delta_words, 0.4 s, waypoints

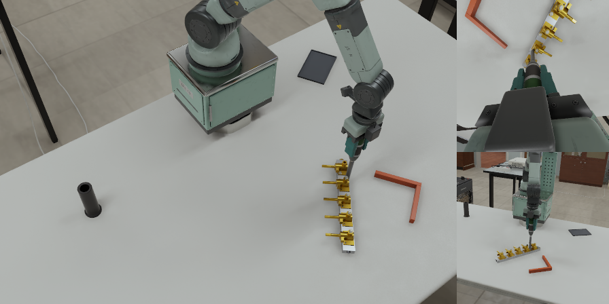R 336 1102 871, 1 100 0, -82 1 -57, 32. Camera 1276, 0 79 61, 100 0 0

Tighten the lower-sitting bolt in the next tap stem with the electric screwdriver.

R left 1 down 5 away 1 tipaway 0 close 10
